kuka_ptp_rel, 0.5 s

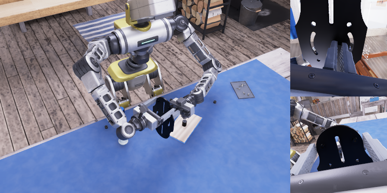R joints -66 147 26 74 -140 -89 52, 467 -128 1026, -27 96 -2, 96 27 0, 89. L joints 44 25 -62 95 -59 19 -82, 474 -103 943, 26 -96 2, 94 26 21, 7. Torso joints 356. Base. Camera 1171 -601 1854, -65 36 -68, 48 88 0

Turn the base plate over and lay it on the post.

R: PTP_REL {A1 0.05, A2 -0.63, A3 -0.65, A4 -1.28, A5 -0.45, A6 -1.25, A7 0.51}
R: GRIP(104.1)
L: PTP_REL {A1 0.05, A2 0.00, A3 -0.07, A4 0.00, A5 -0.01, A6 -0.05, A7 0.03}
L: GRIP(0.0)
